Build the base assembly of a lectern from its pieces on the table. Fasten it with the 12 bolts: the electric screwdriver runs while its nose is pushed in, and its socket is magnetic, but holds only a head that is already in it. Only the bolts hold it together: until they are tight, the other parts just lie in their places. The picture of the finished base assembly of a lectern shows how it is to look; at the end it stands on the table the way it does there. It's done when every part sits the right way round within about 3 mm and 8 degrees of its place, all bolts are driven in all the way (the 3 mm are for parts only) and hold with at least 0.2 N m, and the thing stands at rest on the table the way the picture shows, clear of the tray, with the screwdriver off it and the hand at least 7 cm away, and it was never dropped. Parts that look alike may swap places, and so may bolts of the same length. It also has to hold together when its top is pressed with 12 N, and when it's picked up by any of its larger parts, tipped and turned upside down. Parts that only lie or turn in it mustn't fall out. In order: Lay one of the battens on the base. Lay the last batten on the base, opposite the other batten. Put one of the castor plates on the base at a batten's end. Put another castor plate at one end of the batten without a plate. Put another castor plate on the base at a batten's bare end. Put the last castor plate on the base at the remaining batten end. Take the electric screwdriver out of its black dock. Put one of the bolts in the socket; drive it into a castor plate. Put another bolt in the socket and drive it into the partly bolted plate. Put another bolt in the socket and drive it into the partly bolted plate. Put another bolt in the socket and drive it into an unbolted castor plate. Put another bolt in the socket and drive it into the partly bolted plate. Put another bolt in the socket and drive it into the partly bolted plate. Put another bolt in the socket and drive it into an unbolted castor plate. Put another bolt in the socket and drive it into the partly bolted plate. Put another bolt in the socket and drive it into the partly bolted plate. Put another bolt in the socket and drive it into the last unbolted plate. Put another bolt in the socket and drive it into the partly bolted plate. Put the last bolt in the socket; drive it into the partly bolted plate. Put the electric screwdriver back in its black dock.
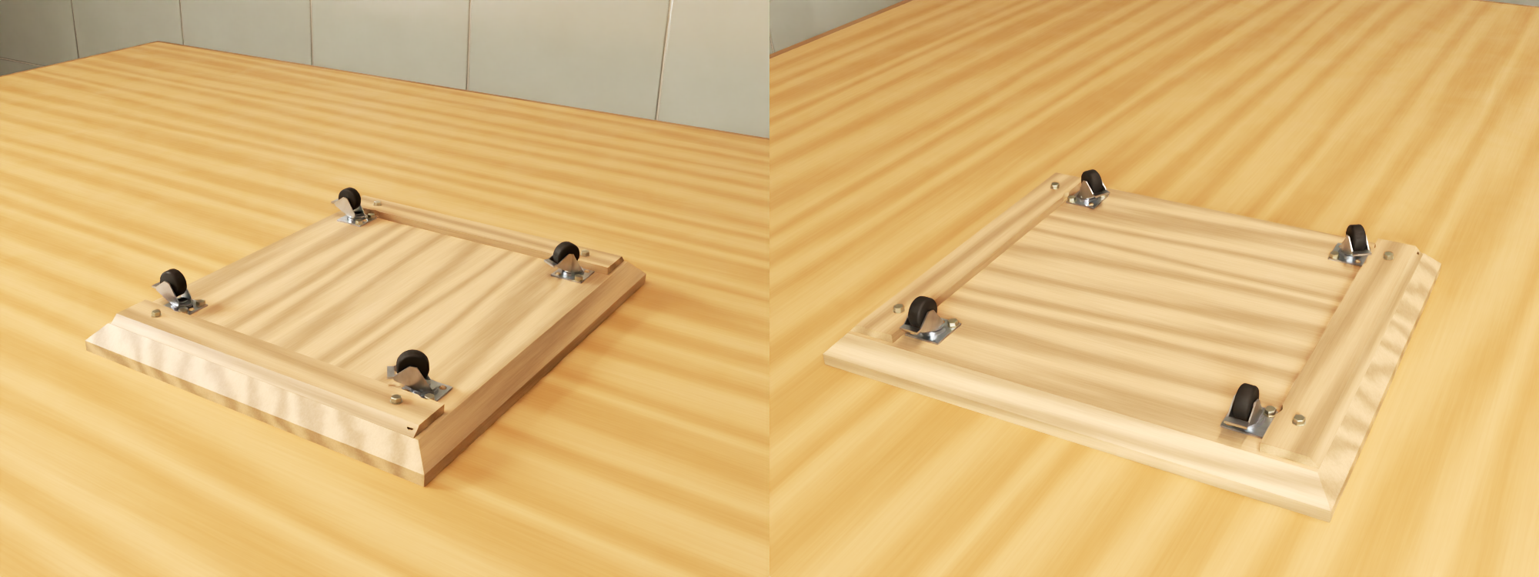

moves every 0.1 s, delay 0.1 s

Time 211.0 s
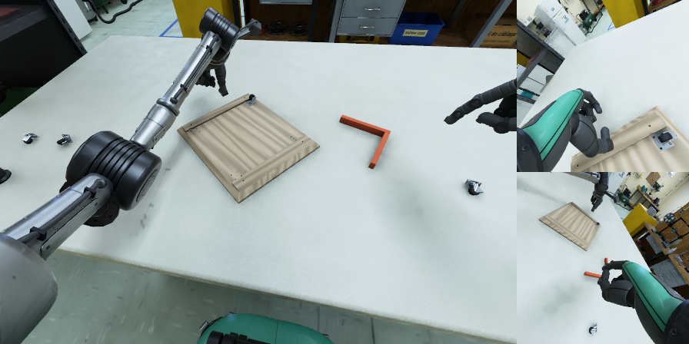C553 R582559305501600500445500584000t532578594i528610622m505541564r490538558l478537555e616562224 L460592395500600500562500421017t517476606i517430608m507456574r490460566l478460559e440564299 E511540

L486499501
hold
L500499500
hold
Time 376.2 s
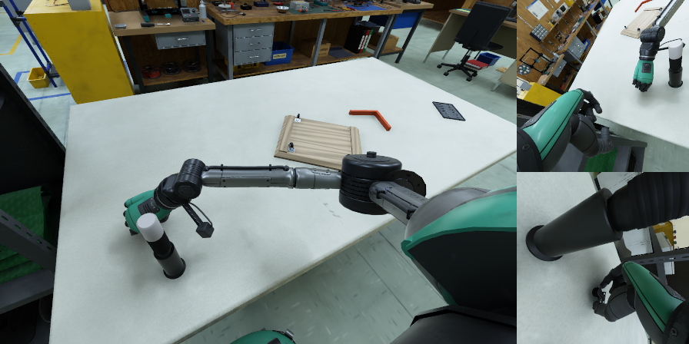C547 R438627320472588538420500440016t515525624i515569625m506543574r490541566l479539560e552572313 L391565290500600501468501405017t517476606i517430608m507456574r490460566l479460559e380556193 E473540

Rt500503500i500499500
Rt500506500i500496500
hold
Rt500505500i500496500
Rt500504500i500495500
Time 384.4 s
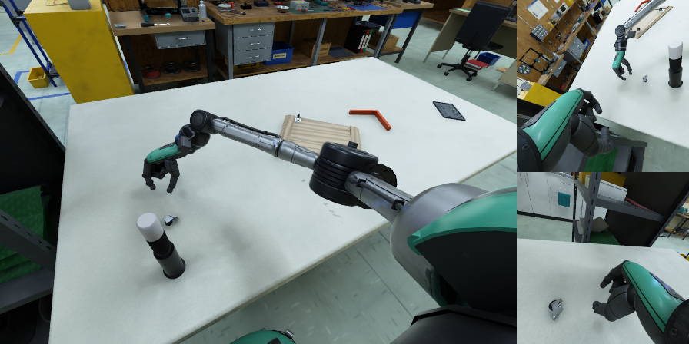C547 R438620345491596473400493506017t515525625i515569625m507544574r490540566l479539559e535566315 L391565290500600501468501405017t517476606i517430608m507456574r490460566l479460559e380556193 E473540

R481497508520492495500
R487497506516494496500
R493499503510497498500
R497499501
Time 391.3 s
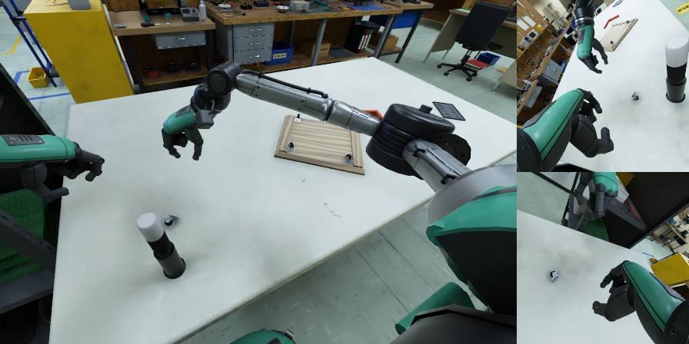C547 R464592350500600501400500510017t515524625i515569625m507544574r490540566l479539560e568551319 L421590319500600500437500422017t517476606i517430608m507456574r490460566l479460559e392572227 E473540

R542477501499506500500 L530523528501510501500
R542478502499505499500e535485488 L530523528500510500500
R542479500499505499500 L530523529500510500500
R543478499499505500500 L530524530501510500500
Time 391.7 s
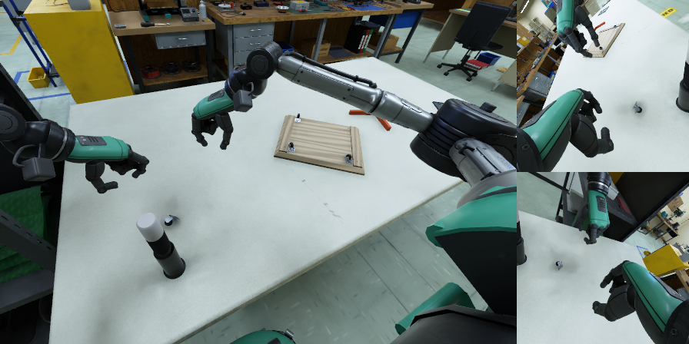C547 R481583350500600500402500518017t515524625i515569625m507544574r490540566l479539560e584546314 L434601332500600499426499433017t517476606i517430608m507456574r490460566l479460559e402573240 E473540

R542479500499505500500 L530525530501510500500
R541478502500505499500 L529525529501510500500
R540477502500506499500 L529524528501510500500
R538477501499506500500 L528522527501509500500
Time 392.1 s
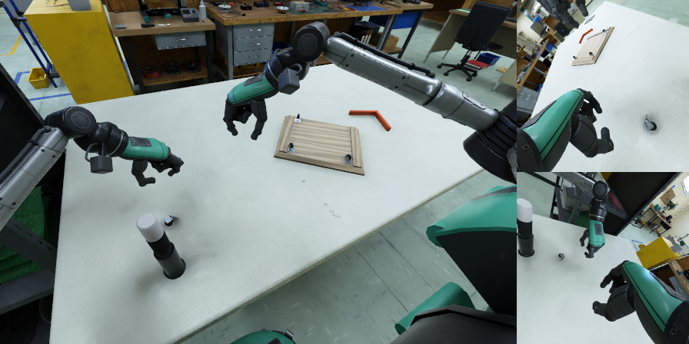C547 R500574350500600501403500526017t515524625i515569625m507544574r490540566l479539560e597540305 L447612344500600499416500445017t517476606i517430608m507456574r490460566l479460559e415572254 E473540

R532481500499504500500 L524517522501507500500
R524486500500503500500 L517512517501505500500
R512493499 L508507509501503500500
L502502503
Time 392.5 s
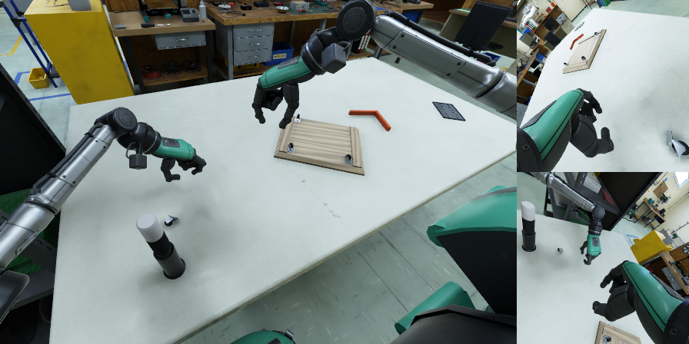C547 R512566350499600501405499532017t515524625i515569625m507544574r490540566l479539560e603536299 L456619353500600500411500454017t517476606i517430608m507456574r490460566l479460559e426567263 E473540

hold
hold
hold
R501499500
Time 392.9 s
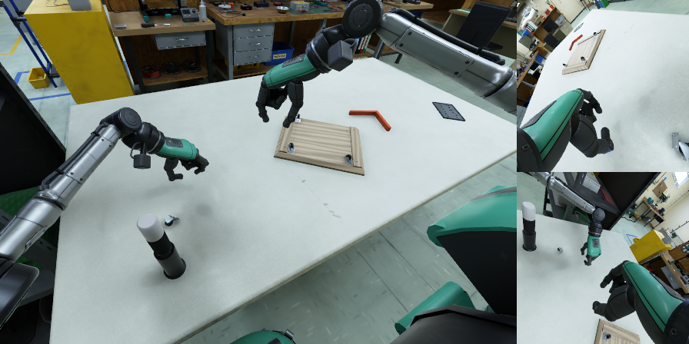C547 R512566350500600500405500532017t515524625i515569625m507544574r490540566l479539560e603536299 L456619353500600500411500454017t517476606i517430608m507456574r490460566l479460559e427567262 E473540

hold
hold
hold
hold
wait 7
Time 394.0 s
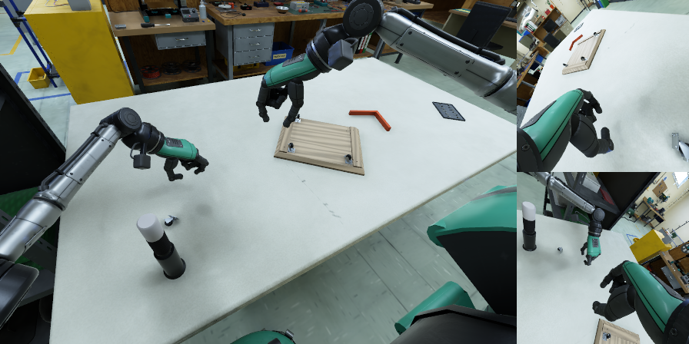C547 R512566350500600500405500532017t515524625i515569625m507544574r490540566l479539560e603536299 L456619353500600500411500454017t517476606i517430608m507456574r490460566l479460559e426567262 E473540

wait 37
L499500497502502500500
L498500492505506500500
L496501486509511500500
L495502480514515500500
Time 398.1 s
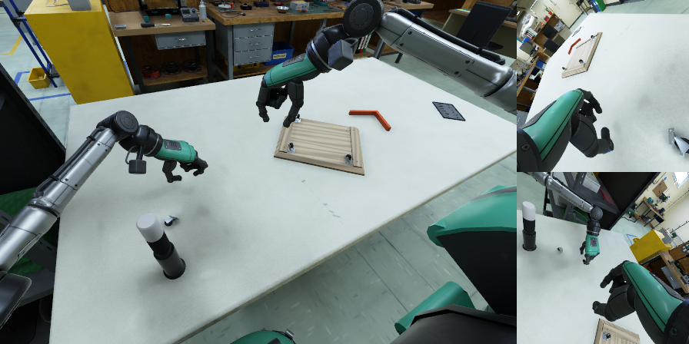C547 R512566350500600500405500532017t515524625i515569625m507544574r490540566l479539560e603536299 L455619350500600508407503462017t517476606i517430608m507456574r490460566l479460559e422571258 E473540

L493502476516518501500
L492502475516519501500
L493502476516519500500
L493503476516519500500
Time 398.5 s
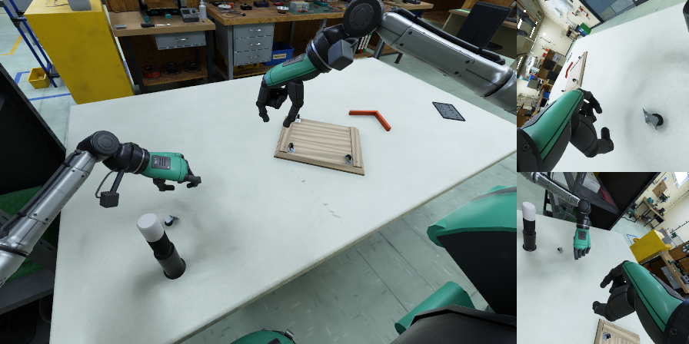C547 R512566350500600500405500532017t515524625i515569625m507544574r490540566l479539560e603536299 L453620341504595532401508490017t517476606i517430608m507456574r490460566l479460559e413580245 E473540

L493504476517519501500e483511472
L493504476517519501500
L493504476516519500500
L492504477516519500500
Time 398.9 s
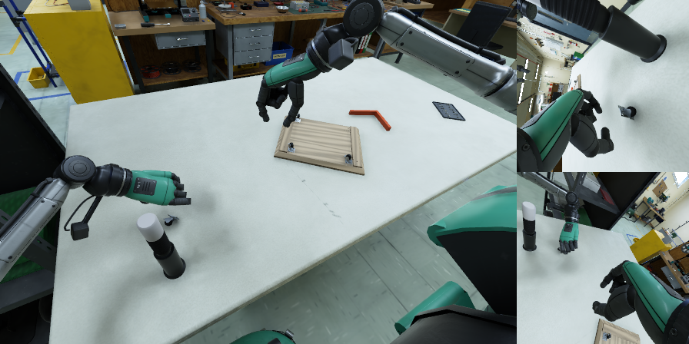C547 R512566350500600500405500532017t515524625i515569625m507544574r490540566l479539560e603536299 L450621331515584552402505520017t517476606i517430608m507456574r490460566l479460559e407584233 E473540

L492504477516519501500
L492504477516519501500
L494505481515517500500
L498509490512514500500
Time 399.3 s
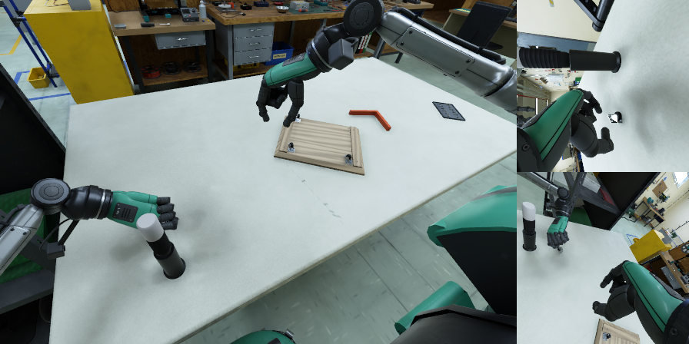C547 R512566350500600500405500532017t515524625i515569625m507544574r490540566l479539560e603536299 L448622322531570565411496546017t517476606i517430608m507456574r490460566l479460559e404587223 E473540

L501512500508510501500
L504513507
L505511510
L505508508
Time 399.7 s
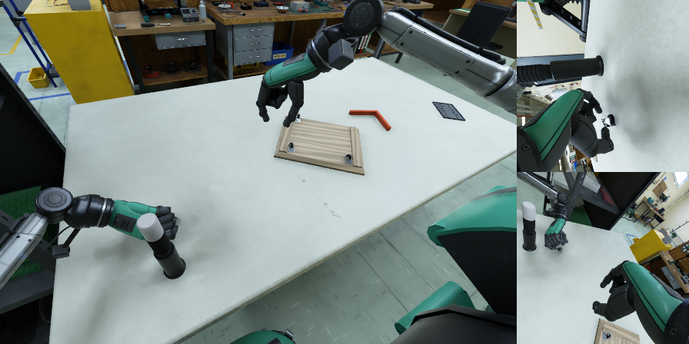C547 R512566350500600500405500532017t515524625i515569625m507544574r490540566l479539560e603536299 L449627324536565567416492553017t517476606i517430608m507456574r490460566l479460559e406588225 E473540

L503504504
L501501501
hold
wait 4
L501501501
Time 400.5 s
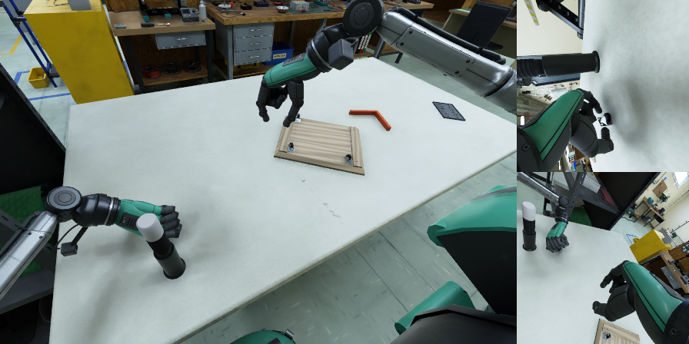C547 R512566350500600500405500532017t515524625i515569625m507544574r490540566l479539560e603536299 L450628325536565567416492553017t517476606i517430608m507456574r490460566l479460559e407588226 E473540

L501502502
L501502502
L501501502
hold
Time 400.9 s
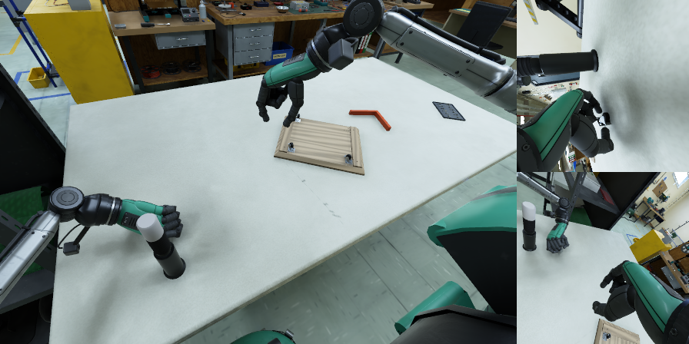C547 R512566350500600500405500532017t515524625i515569625m507544574r490540566l479539560e603536299 L450629326536565567416492553017t517476606i517430608m507456574r490460566l479460559e408588227 E473540

hold
L500500500t500497500i500504500
Lt501495500i501505500
Li501505500
Li501505500
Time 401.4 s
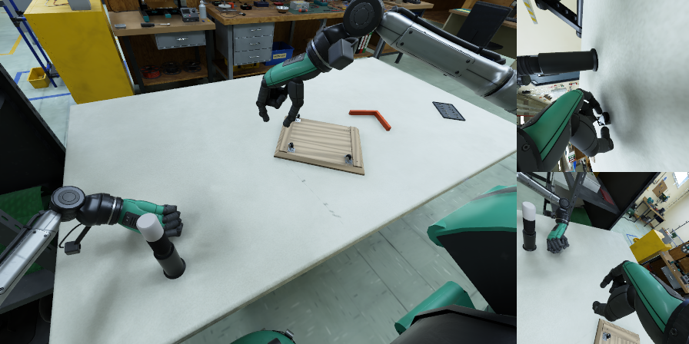C547 R512566350500600500405500532017t515524625i515569625m507544574r490540566l479539560e603536299 L450629326536565567416492553012t517472607i518434608m507456574r490460566l479460559e408588228 E473540

Li500505500
Lt500498500
Lt500497500
Lt500496500
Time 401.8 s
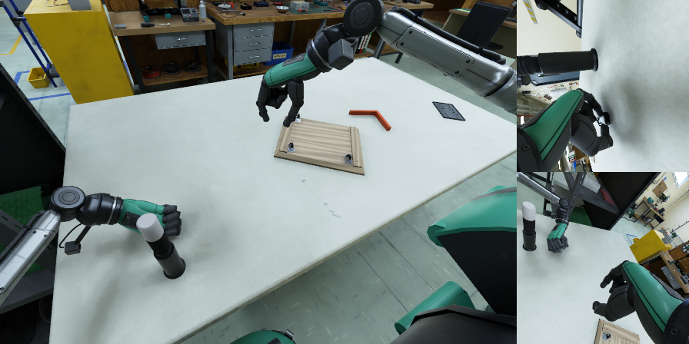C547 R512566350500600500405500532017t515524625i515569625m507544574r490540566l479539560e603536299 L450629326536565567416492553007t518470607i518439608m507456574r490460566l479460559e408588228 E473540

Lt500500499i500502499
Lt500498498i501505498m500500498r500500498l500500498
Lt500497498i501506497m500500497r500500497
Lt501496498m500500497l501500497
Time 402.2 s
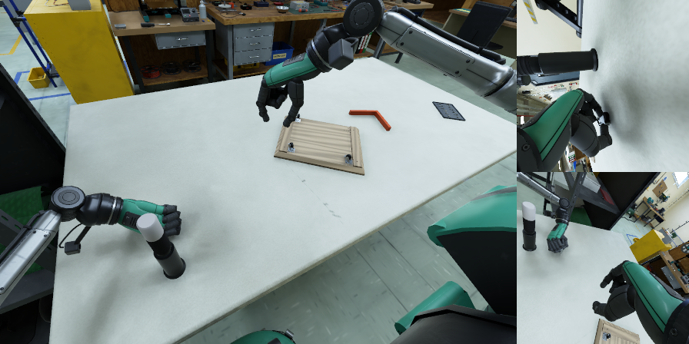C547 R512566350500600500405500532017t515524625i515569625m507544574r490540566l479539560e603536299 L450629326536565567416492553005t517469606i518441608m507456573r490460565l479460558e408588228 E473540

Lt501495498i501506498m500500497r500500497
Lm500500497r500500497l501499498
Lm500500497l500500498
Lm500500497r500500497l500500498
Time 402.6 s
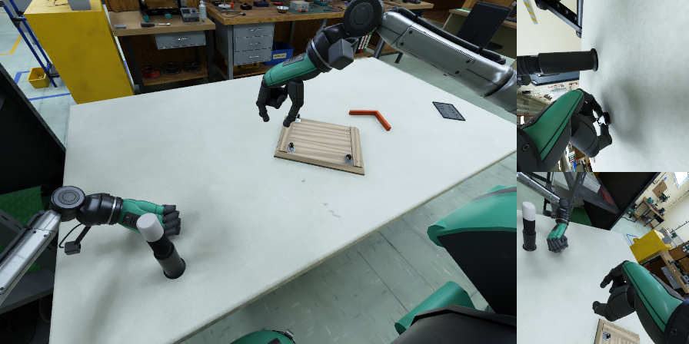C547 R512566350500600500405500532017t515524625i515569625m507544574r490540566l479539560e603536299 L450629326536565567416492553004t518468607i518442608m507456569r490460561l479460555e408588228 E473540

Lm500500497l500500498
Lm500500497r500499497l500499498
Lm500500497l500499498
Lm500500497r500499498
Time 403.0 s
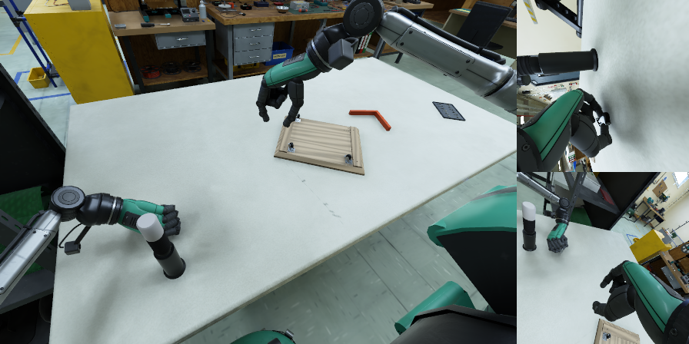C547 R512566350500600500405500532017t515524625i515569625m507544574r490540566l479539560e603536299 L450629326536565567416492553004t518468607i518441608m507456565r490459558l479459553e408588228 E473540

Lm500499498l500499499
L500499500499498500500i501505498r499499499l500499499
L500497500497495501500
L500496500493491503500r499499499
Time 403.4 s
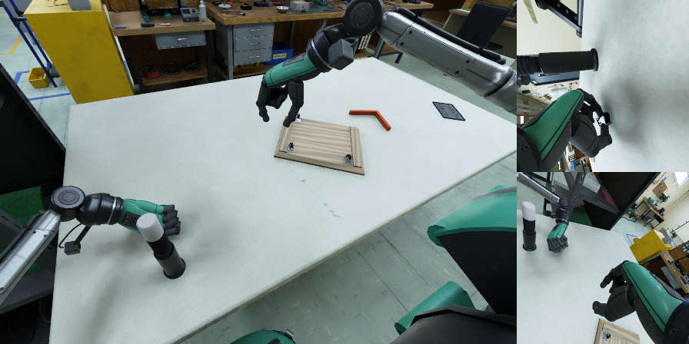C547 R512566350500600500405500532017t515524625i515569625m507544574r490540566l479539560e603536299 L450629326534566567414493551004t518468607i518441608m507455563r490458557l478458551e407588227 E473540

L500495500490486504500r500499499
L501494500488483504500
L501496500487482503500t500495497
L500498501486482502500
